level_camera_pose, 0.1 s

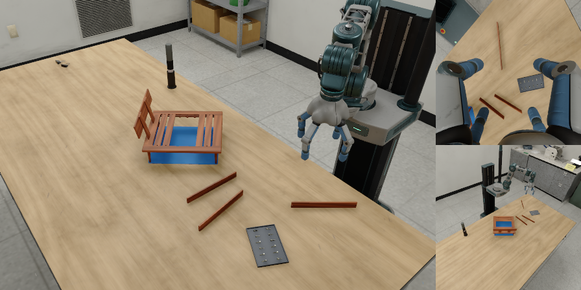R 297 685 901, 0 100 0, -75 0 -66, 124, tips 0 -72 158, 72 0 157, 0 71 158, -72 0 158. Base. Camera 1746, 0 61 79, 100 0 0
R574671475500600500425500434124t500500500i500500500m500500500r500500500 B500500500

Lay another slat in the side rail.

Ri500500501 B514500496
